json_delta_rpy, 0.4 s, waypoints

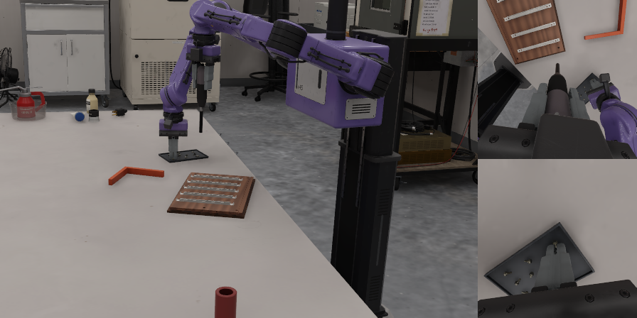R 486 -282 15, 0 0 -100, 95 -31 0, 2. L 457 -84 296, 1 0 -100, 58 -82 1, 32. Base. Camera 1130 1771 667, -38 -88 -29, -92 39 4

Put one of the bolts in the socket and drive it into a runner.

{"right": {"position": {"x": -0.3, "y": 0.4, "z": 4.8}, "rotation": {"roll": -0.1, "pitch": 0.0, "yaw": -0.1}, "grip": 0.06}, "left": {"position": {"x": -0.1, "y": 0.0, "z": 0.9}, "grip": 0.23}}
